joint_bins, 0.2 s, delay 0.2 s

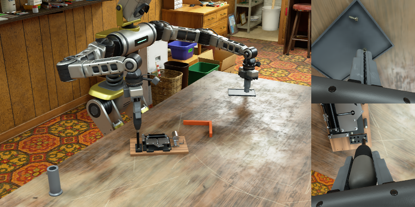R joints 72 83 -60 99 -89 99 -26, 390 -451 182, 4 4 -100, 67 -75 0, 32. L joints 72 49 -79 61 -97 82 72, 529 392 27, -1 -3 -100, 87 -48 0, 2. Torso joints 347. Base. Camera 1278 -1694 853, -50 78 -38, 84 53 -2

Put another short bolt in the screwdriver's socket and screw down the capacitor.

129 128 129 128 128 130 128 0 129 129 129 131 130 130 125 1 128 128 128 128
